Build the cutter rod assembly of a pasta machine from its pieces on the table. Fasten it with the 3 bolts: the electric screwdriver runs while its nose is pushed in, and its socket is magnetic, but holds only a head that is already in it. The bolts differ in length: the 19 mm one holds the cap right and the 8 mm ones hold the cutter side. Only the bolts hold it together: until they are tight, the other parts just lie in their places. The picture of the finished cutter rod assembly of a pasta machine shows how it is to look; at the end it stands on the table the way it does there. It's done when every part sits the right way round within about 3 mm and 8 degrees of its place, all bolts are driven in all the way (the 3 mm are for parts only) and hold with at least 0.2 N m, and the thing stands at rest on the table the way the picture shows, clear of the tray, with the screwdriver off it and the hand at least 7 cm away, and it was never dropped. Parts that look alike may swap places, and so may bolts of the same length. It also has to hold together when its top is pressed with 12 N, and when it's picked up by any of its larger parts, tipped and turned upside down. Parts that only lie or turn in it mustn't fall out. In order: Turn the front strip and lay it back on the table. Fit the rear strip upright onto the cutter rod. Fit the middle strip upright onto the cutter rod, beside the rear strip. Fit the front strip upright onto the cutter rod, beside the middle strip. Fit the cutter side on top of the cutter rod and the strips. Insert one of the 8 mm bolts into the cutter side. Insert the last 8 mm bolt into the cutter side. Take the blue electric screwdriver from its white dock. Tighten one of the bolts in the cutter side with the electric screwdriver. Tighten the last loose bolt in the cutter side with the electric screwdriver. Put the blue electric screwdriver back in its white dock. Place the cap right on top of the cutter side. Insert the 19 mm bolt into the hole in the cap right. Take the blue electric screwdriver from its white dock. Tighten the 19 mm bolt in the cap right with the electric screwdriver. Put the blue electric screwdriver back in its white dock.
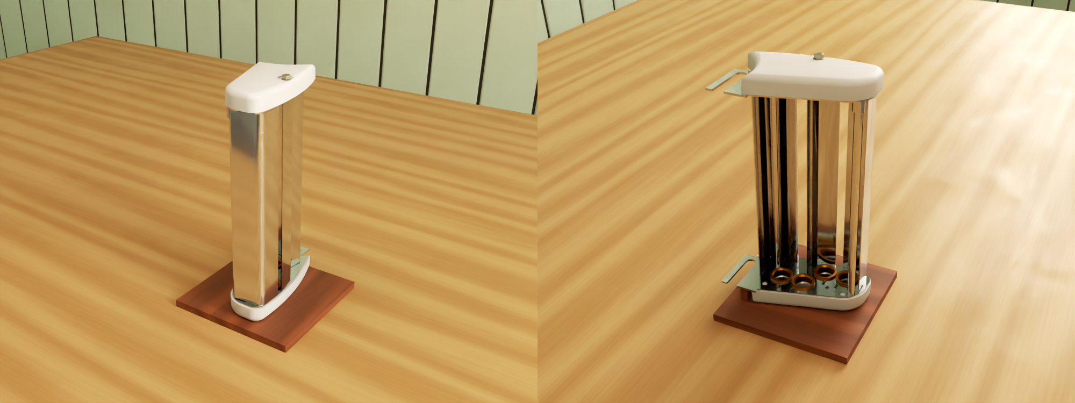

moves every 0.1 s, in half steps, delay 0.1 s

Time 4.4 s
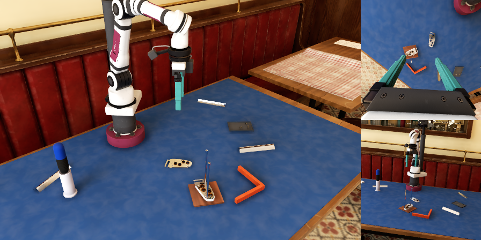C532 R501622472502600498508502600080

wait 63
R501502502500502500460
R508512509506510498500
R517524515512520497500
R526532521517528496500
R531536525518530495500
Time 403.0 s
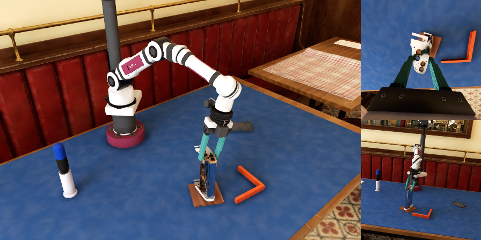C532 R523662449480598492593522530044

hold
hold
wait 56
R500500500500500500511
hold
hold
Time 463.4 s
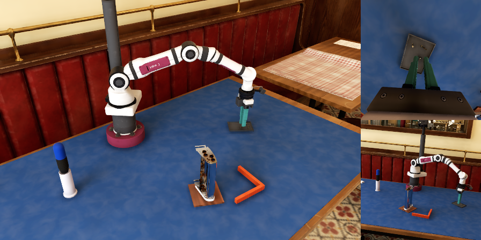C532 R571697558498600501527502404015

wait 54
R501502502500502500500
R504510502498510501500
R505516504498518501500
R502518503500516500500
R501512502
R500510500
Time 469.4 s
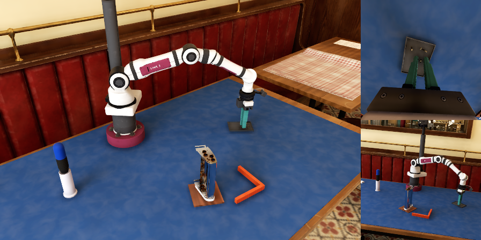C532 R572700559498600501517502402015

R500508500
R500506500
hold
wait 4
R500502500
hold
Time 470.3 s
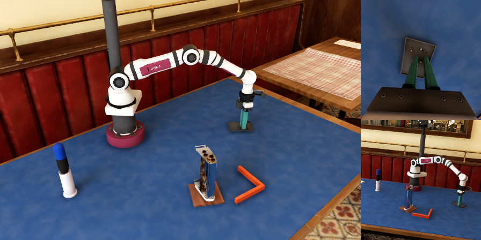C532 R572702559498600501517502402015

hold
R500502500
hold
hold
hold
R500502500
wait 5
R500502500500500500486
hold
hold
hold
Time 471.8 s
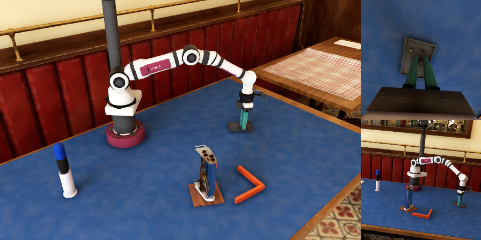C532 R572702559498600501517501402014

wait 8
R500500500
R500490500
R500478500
R500474500
R500478500
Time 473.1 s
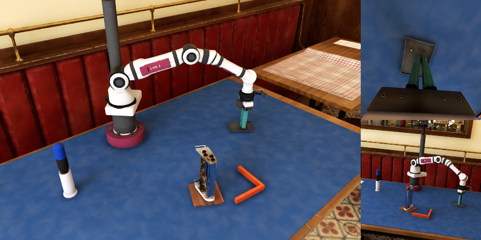C532 R572700559498600501517502402006

R500486500
hold
hold
hold
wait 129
R500488500
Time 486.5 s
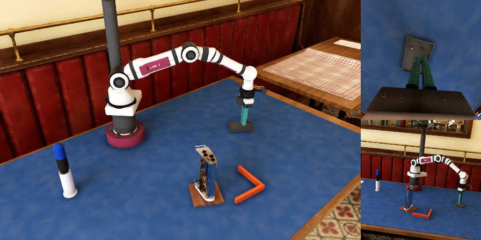C532 R572697559498600501517502402006

R500468500
R488464493498490504500
R471478481498476511500
R458492473497468517500
R454496470496464519500
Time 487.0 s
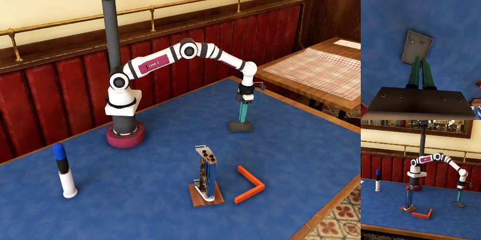C532 R569691556494600500528502404006

R454498470496464519500
R457498471498464518500
R455498472498464518500
R455496472500464519500
R454494470502464521500
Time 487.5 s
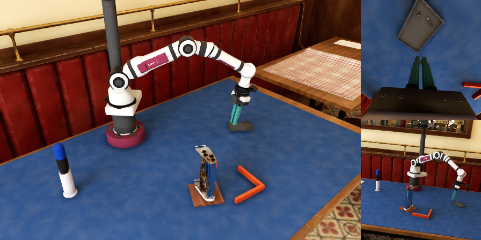C532 R557690549480598493556506417006

R454492470502466521500
R455492467502466521500
R455490467502466521500
R458488468503464519500
R459488470504464521500
